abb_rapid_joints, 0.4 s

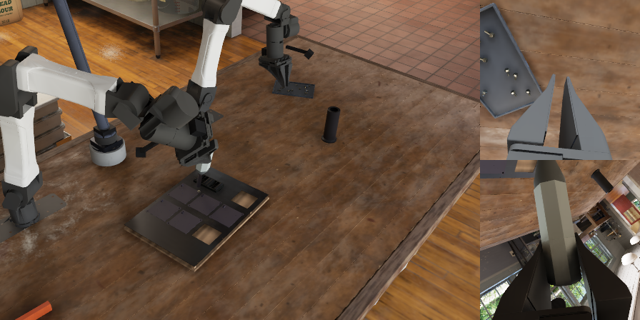R joints 29 9 90 34 53 5, 393 1 208, 23 80 -55, -71 52 47, 34. L joints -83 16 101 65 80 95, 172 621 67, 16 -6 -98, -4 -100 5, 13. Camera 1034 -653 883, -51 62 -60, 75 66 4
T_ROB_R: MoveAbsJ [28.6,9.4,90.2,33.8,53.4,4.7], vmax, fine, tool0;
T_ROB_R: g_MoveTo 33.8;
T_ROB_L: MoveAbsJ [-83.0,16.0,101.0,65.2,80.2,94.5], vmax, fine, tool0;
T_ROB_L: g_MoveTo 12.7;

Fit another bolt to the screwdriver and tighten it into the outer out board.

T_ROB_R: g_MoveTo 23.8;
T_ROB_L: MoveAbsJ [-88.4,22.5,95.8,62.3,87.2,101.9], vmax, fine, tool0;
T_ROB_L: g_MoveTo 13.1;
